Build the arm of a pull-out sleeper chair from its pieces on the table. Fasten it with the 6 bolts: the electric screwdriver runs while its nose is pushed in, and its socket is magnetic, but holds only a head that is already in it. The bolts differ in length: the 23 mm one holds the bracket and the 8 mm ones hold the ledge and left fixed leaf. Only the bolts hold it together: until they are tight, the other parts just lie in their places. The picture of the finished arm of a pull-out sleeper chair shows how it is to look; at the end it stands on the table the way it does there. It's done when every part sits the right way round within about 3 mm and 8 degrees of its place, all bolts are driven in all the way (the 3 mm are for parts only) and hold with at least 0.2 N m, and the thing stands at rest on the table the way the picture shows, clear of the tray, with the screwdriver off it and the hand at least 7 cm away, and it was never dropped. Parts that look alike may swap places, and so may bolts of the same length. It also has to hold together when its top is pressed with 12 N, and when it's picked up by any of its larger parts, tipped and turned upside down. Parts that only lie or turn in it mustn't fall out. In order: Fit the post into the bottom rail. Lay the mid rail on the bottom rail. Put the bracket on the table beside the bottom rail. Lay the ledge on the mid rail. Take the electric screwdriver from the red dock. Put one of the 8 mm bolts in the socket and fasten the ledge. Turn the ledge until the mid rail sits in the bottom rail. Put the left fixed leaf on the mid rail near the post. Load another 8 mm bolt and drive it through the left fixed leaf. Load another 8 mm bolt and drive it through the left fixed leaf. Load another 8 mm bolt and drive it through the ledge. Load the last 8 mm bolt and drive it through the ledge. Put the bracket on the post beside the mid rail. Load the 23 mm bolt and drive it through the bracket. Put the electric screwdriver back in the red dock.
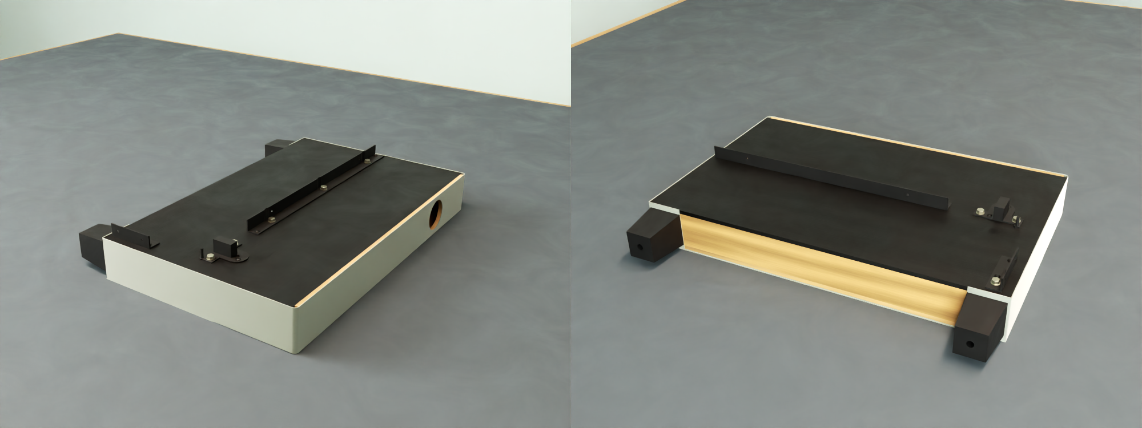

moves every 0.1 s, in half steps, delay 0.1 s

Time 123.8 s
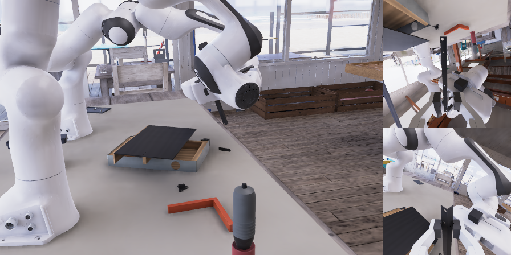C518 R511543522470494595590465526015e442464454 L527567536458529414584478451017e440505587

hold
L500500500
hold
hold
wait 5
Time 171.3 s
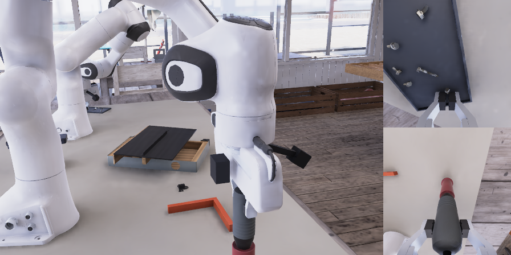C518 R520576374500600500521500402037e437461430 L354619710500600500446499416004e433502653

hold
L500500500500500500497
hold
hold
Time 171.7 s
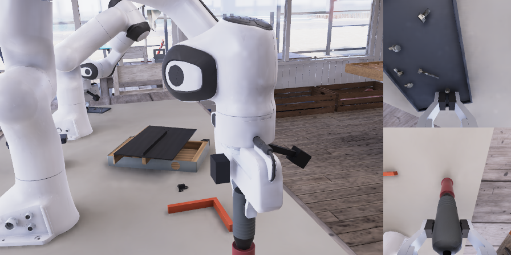C518 R520576374500600500521500402037e437461430 L354619710500600500446499416004e433502653

hold
hold
hold
L500500500500500500506
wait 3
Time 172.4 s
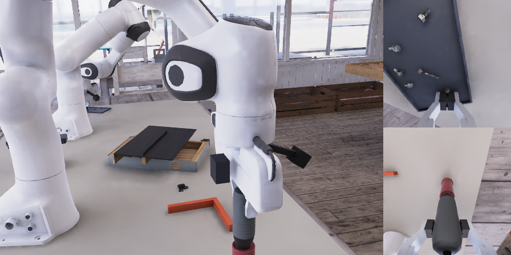C518 R520576374500600500521500402037e437461430 L354619710500600500446499416002e433502653

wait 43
L500498500
L500490500
L501480498
L504468499
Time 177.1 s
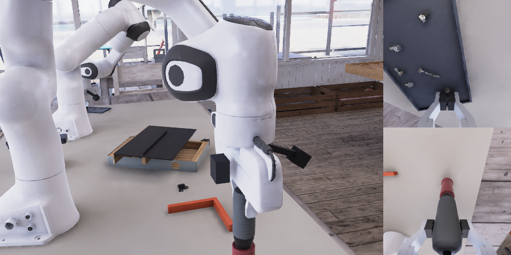C518 R520576374500600500521500402037e437461430 L354619709500600500446499416002e433501653

L519464499497502497500
L549470496493504494500
L576480494488506493500e509476451
L593486492484508490500
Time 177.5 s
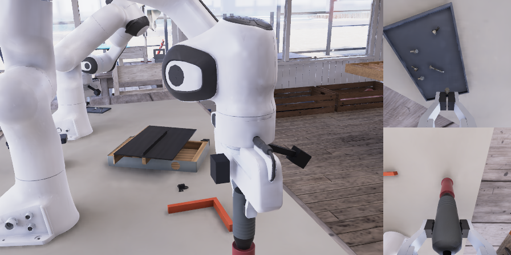C518 R520576374500600500521500402037e437461430 L359612709502600498445499416002e433495647

R500498500 L600488491484508490500
R500490500 L603488493485508488500e501480457
R501480498 L603488493485508488500
R502462499 L601488488485508488500
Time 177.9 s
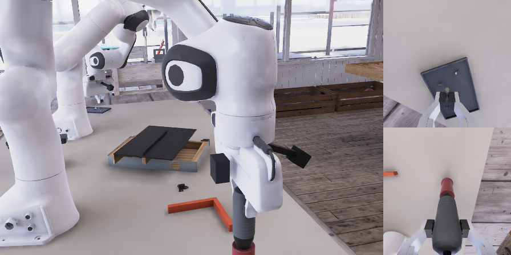C518 R520576374500600500521500402037e437461430 L377609707507599488441495419002e434491636

R502446501 L600488483484508490500
R502430501 L598490481484510490500e495484472
R500422500 L594490475485510488500
R500418500 L593490471485508488500
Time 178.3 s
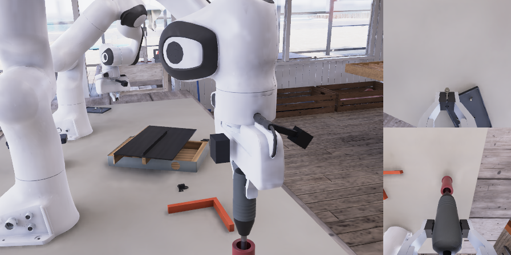C518 R520565374500600500521500402037e430459429 L401607704514596475435490425002e433487629

R499416502 L590490464485508488500e492484477
R498418506 L589490460484508490500
R494430521 L587488455484508490500
R487456550 L584486450485508488500
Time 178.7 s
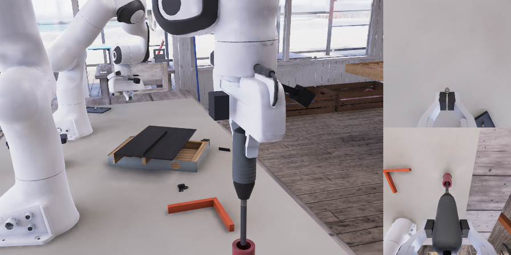C518 R520548375500600500521500402037e419457427 L420604697520591463430487430002e431483624

R477476577 L583488446485508488500
R469486593 L580488443484508490500e487486478
R468488597 L577488438484508490500
R467488599 L571488434485506488500
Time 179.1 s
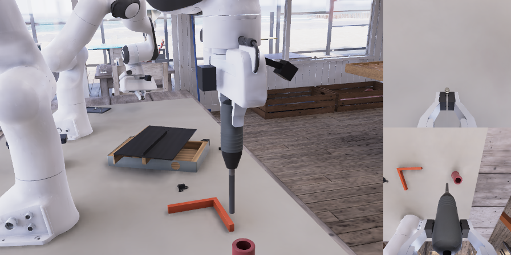C518 R515542389500600500521500402037e406456426 L437602685524585452425485436002e428479619

R467488599 L568488431485506488500e484484481
R467488599 L565488428486508490500
R468490597 L561488425486508490500
R468488595 L556488422484508490500
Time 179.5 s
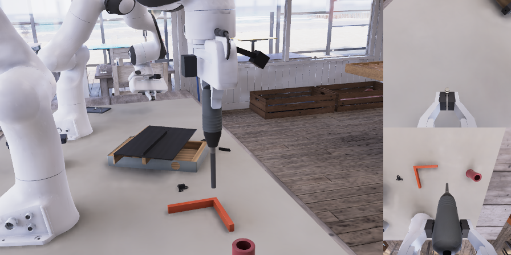C518 R508540410500600499521499402037e393458426 L452599671528577442420485441002e425476615

R468488595 L551490418484508490500e486488484
R468488597 L550490414486508490500
R468490597 L546490413486506490500
R468490597 L540490411485506488500e484488483
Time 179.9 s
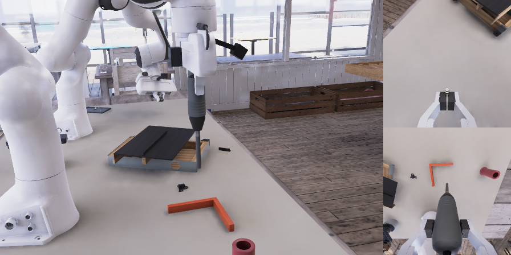C518 R502538427500600499521499402037e384460425 L462597656529569434417484447002e422473612

R470490597 L535490408485508488500
R470490597 L532490405486508490500
R470490597e492506490 L527488406486508490500
R470488597 L521488406486508490500
